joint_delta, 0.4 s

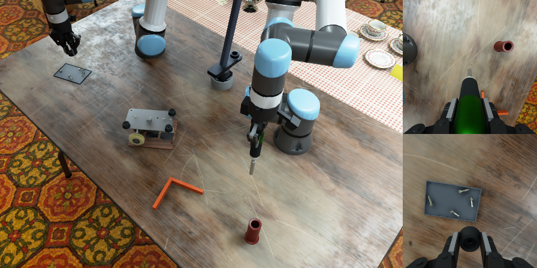R joints -33 -15 131 116 90 -63, 421 -495 926, -1 0 -100, -49 87 0, 27. L joints -29 -28 111 84 90 -103, 381 441 1102, 0 0 -100, 96 27 0, 31. Camera 925 739 1859, -46 -43 -78, -68 73 0

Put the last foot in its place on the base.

R652488494480492651474 L501500499500501501470
